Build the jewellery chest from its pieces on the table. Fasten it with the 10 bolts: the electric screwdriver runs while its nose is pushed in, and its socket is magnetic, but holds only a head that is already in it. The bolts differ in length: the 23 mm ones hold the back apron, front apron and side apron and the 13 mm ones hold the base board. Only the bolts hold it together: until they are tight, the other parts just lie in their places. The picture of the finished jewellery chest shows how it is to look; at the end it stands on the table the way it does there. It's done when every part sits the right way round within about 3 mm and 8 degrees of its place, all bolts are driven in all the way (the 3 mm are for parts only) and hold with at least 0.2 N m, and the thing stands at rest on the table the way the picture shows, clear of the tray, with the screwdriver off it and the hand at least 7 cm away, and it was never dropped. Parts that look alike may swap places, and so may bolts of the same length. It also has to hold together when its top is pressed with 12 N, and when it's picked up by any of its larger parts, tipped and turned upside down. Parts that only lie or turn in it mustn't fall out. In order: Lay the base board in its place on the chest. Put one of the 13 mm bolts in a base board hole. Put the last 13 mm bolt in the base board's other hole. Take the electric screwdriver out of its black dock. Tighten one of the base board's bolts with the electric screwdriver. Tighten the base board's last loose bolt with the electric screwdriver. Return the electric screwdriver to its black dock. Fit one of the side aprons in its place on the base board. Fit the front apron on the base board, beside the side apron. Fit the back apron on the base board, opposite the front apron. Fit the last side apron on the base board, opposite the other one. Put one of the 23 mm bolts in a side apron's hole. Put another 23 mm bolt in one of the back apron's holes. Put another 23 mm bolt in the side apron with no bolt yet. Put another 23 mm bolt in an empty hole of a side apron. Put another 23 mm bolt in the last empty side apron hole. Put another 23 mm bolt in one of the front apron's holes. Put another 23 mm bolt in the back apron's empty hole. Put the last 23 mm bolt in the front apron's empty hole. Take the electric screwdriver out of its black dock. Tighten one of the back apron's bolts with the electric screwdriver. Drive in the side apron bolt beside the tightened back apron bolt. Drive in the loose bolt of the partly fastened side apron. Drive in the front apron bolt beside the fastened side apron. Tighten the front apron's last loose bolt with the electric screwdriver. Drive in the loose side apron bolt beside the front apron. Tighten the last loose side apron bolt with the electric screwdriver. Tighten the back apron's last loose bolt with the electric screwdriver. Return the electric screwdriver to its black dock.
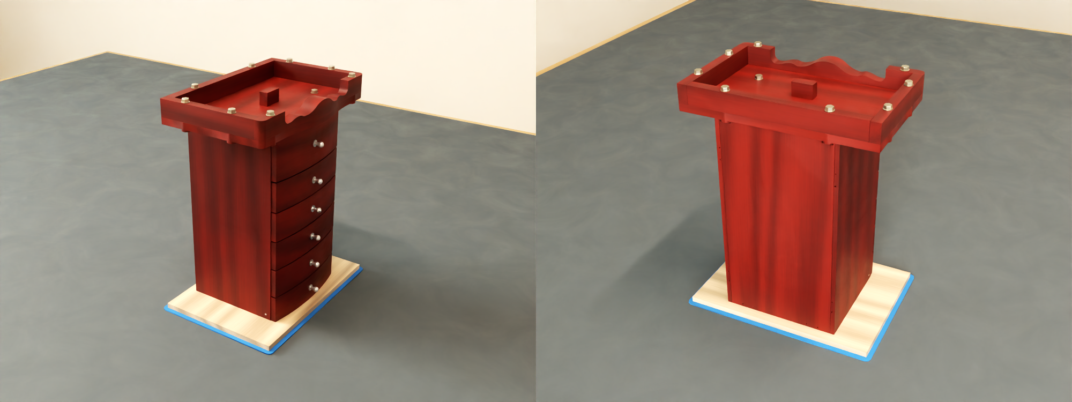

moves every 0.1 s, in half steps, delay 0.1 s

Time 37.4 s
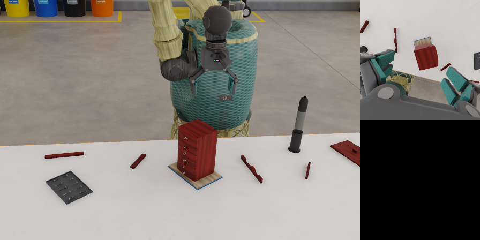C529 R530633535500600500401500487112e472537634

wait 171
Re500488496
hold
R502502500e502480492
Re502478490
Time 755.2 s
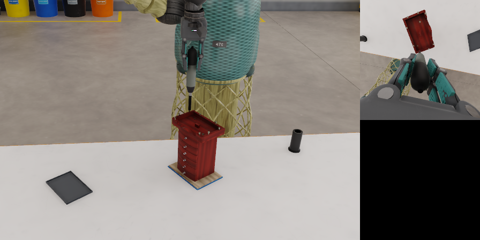C529 R513616557499600500400499495030e405548608

hold
hold
hold
hold
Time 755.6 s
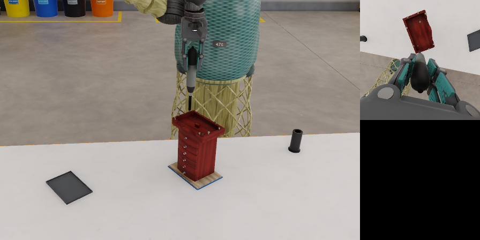C529 R513616557499600500400499495030e405548608

hold
hold
hold
hold
hold
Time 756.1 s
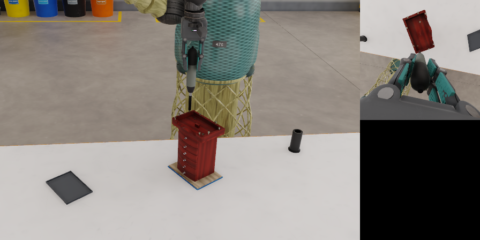C529 R513616557499600500400499495030e405548608

hold
hold
R500498500
R500494500
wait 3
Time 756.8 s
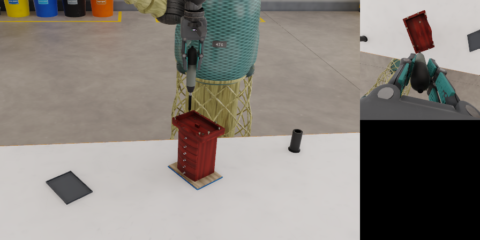C529 R513616557500600499400500495030e405548609

hold
R500500500
hold
R502500502
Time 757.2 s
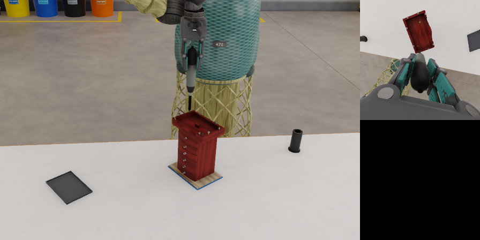C529 R513616557500600499400500495030e405548609

hold
hold
hold
hold
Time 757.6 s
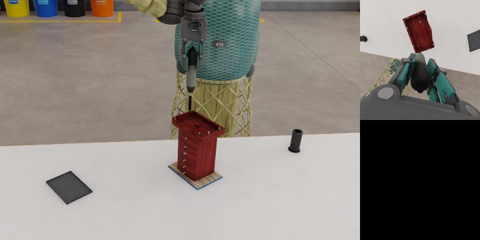C529 R513616557499600499400499495030e405548608

hold
hold
hold
hold
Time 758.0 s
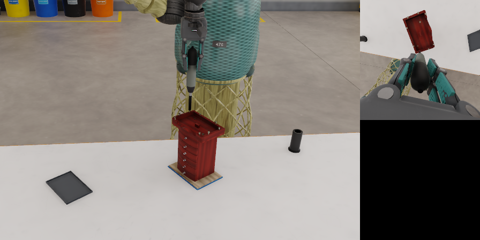C529 R513616557500600499400500495030e405548608

hold
hold
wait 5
R500496500
R500490500e498504500
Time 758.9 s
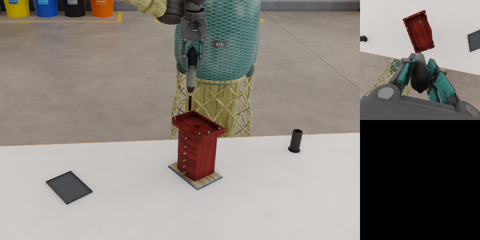C529 R513616557500600499400500495030e405548608

R500484502
R502482502
R502480500
R502482500
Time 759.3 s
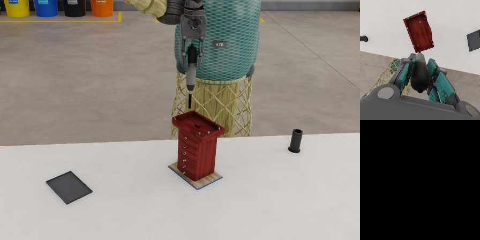C529 R513614557500600499400500495030e405548609

R502486500
hold
R500494502
R500496502
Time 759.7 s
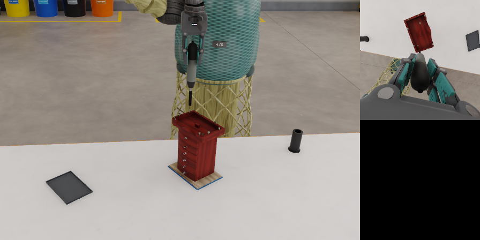C529 R513612557500600499400500495030e405546609

hold
hold
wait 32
R502502498
R503508495
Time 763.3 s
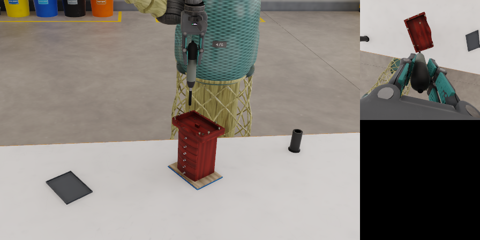C529 R513612557500600499400500495030e405546609

R503512493
R503512493
R503506495
hold
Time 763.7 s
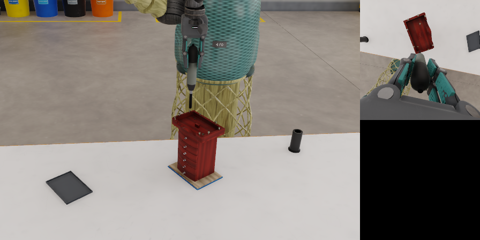C529 R514614556500600500400500495030e406547608

hold
R500498502
hold
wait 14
R501500504
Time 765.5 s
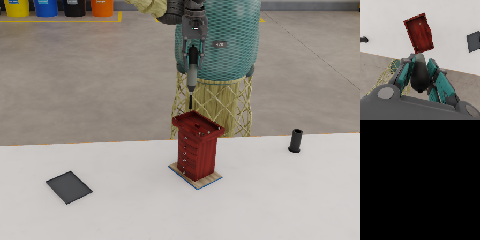C529 R514615555500600499400500495030e406547608

R499502506e494508499
R499504508
R499504508
R499502506
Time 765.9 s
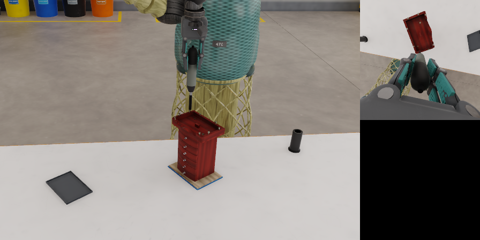C529 R514616557500600499400500495030e405548608

hold
R502498502
hold
R502500500
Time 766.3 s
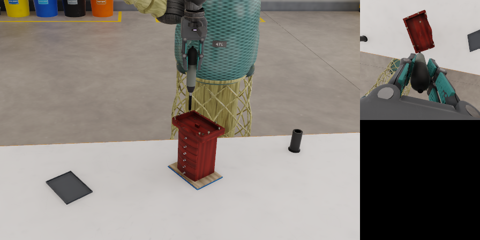C529 R513616557500600499400500495030e405548608

hold
hold
R500498502
hold
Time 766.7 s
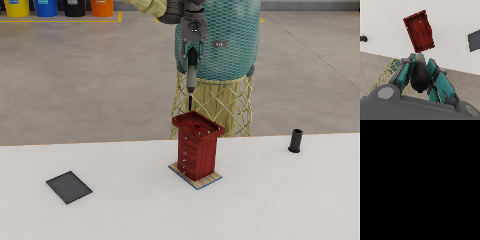C529 R513617557500600499400500495030e405549608

hold
hold
hold
hold
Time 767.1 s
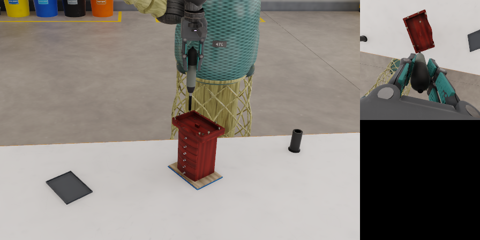C529 R513617557500600499400500495030e405549608

hold
hold
hold
hold
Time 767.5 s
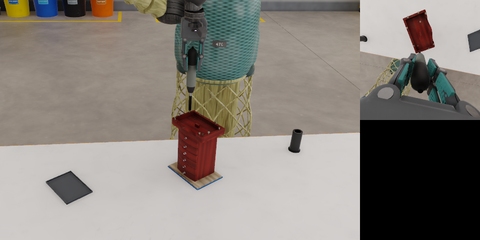C529 R513617557500600499400500495030e405549608

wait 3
R502498500
R500500500
R500502500
R500504502
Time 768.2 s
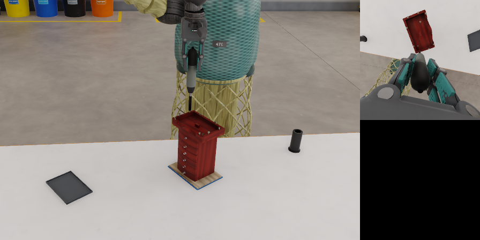C529 R513617557499600499400499495030e405549608

R502506502
R502508500
R502508500
R500510500
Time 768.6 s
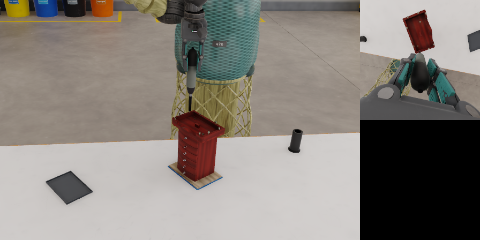C529 R513617557499600499400499495030e405548608

R500510500
hold
hold
R500508500
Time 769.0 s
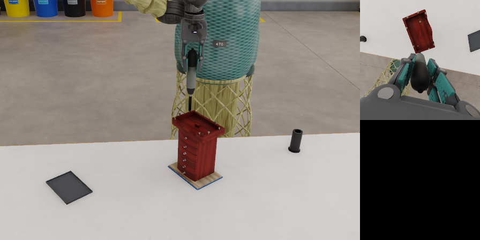C529 R513618557499600499400499495030e405549608

hold
hold
hold
hold
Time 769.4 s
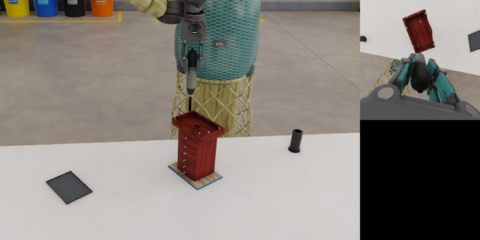C529 R513618557500600499400500495030e405549608

hold
R502508500
hold
R500508500
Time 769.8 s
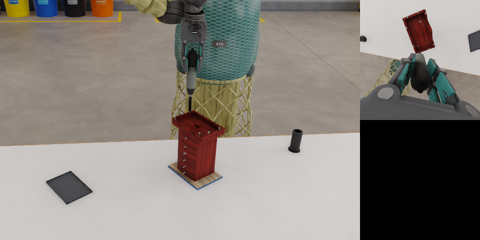C529 R513618557499600499400499495030e405549608

hold
hold
hold
R502508500
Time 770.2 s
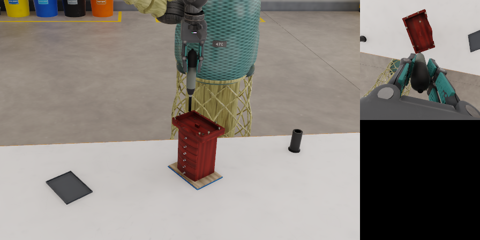C529 R513618557500600499400500495030e405549608

hold
hold
R500508500
hold
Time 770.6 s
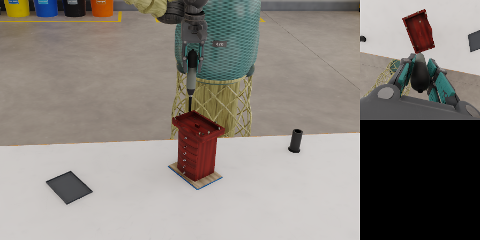C529 R514618557499600499400499495030e405549608

hold
hold
hold
R500508500
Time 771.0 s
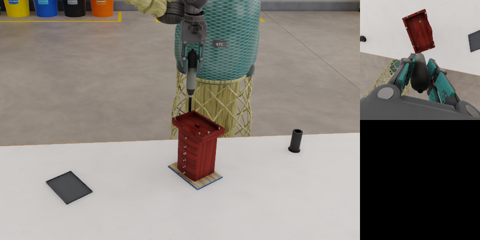C529 R513619557499600499400499495030e405549608

hold
hold
hold
R502508500
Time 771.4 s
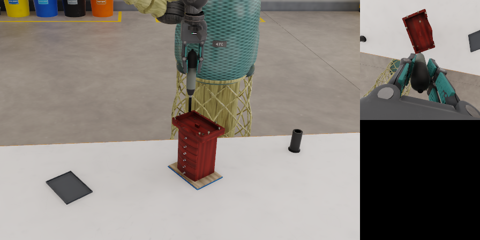C529 R513619557500600499400499495030e405549608

hold
hold
R500508500
hold
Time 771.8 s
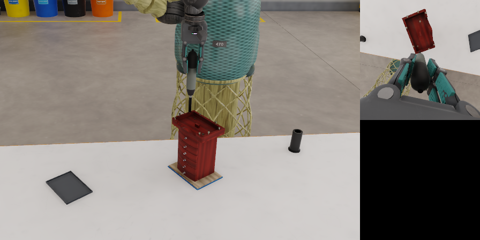C529 R514619557499600499400499495030e405549607

hold
hold
hold
R500508500
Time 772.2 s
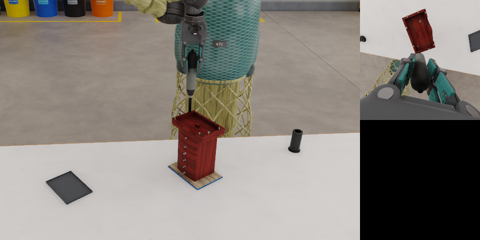C529 R513619557499600499400499495030e405549608

hold
hold
hold
R502508500
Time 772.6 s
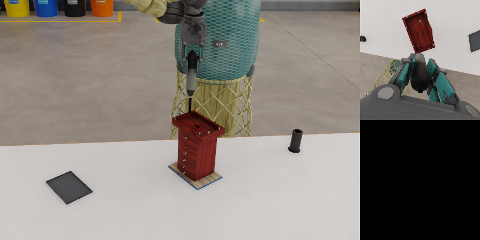C529 R513619557500600499400500495030e405549608

hold
hold
hold
hold
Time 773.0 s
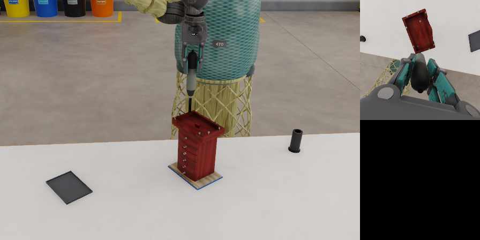C529 R514619557499600499400499495030e405549607

hold
hold
hold
hold
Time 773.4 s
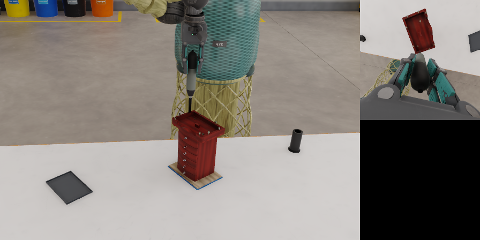C529 R513619557499600499400499495030e405549607

hold
hold
hold
hold
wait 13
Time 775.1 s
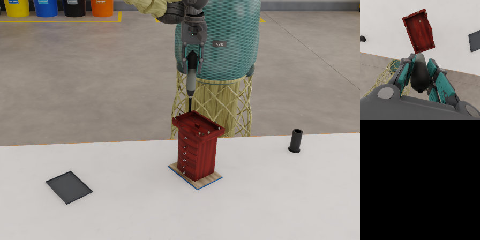C529 R513619557499600499400499495030e405549607

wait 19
R500504500
R500500500
R500498500
R502496500
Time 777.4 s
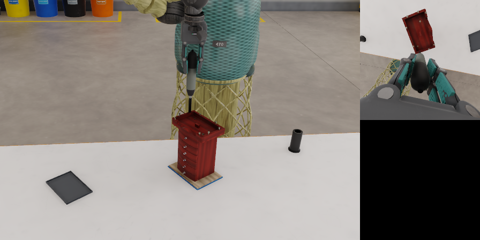C529 R513619557499600499400499495030e405549608

R502492500
R500490500e496504501
R497480496
R493472493
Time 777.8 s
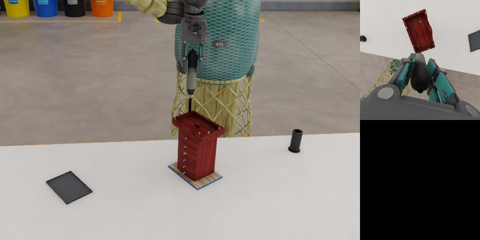C529 R513618557499600500400499495030e405549608

R483474483
R468480469
R466490465
R473496470e489514504
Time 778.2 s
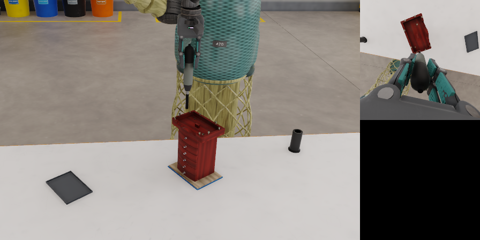C529 R509613553500600500400500495030e404548610

R483504483
R492508491
R497506496
hold
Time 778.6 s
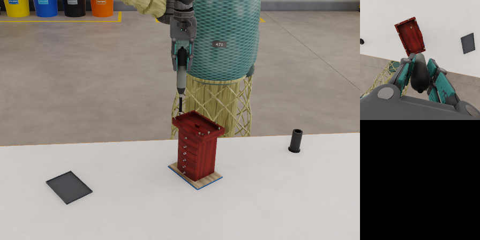C529 R505614548500600500400500495030e402551610

hold
hold
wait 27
R501500504
R501502506
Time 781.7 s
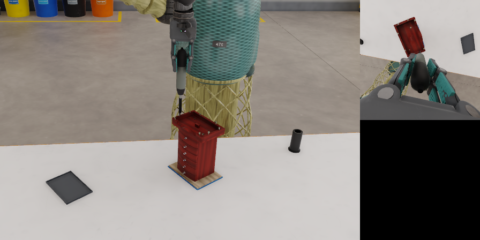C529 R505615548500600499400500495030e402551610

R499504508
R499504508
hold
hold
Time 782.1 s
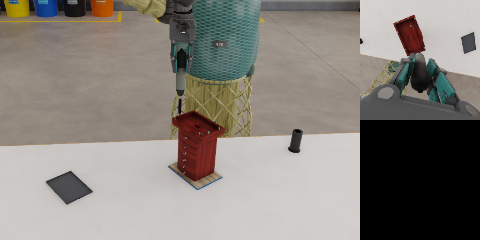C529 R504616550500600499400500495030e401551611

R502500500
hold
R500500502
hold
hold
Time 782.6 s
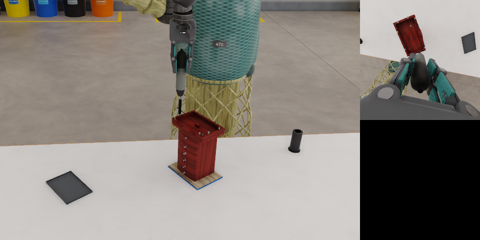C529 R504616550500600499400499495030e401551611

hold
hold
hold
hold
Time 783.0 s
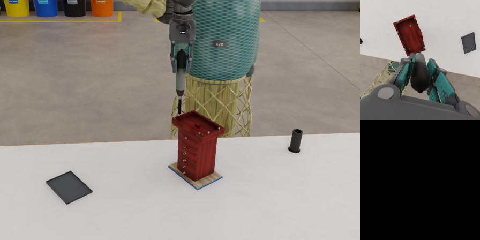C529 R504616550500600499400500495030e401551611

hold
hold
hold
hold
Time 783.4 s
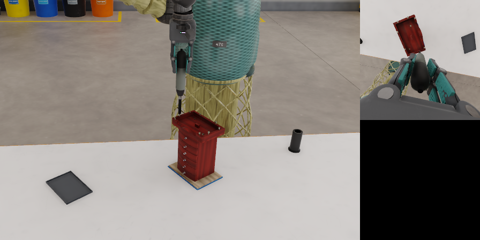C529 R504616550500600499400500495030e401551611

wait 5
R502498500
R502496500
R502494500
R500494500
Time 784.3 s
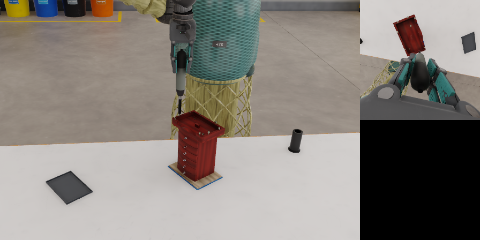C529 R504616550500600500400499495030e401551611

hold
R500498502
hold
R500500500
hold
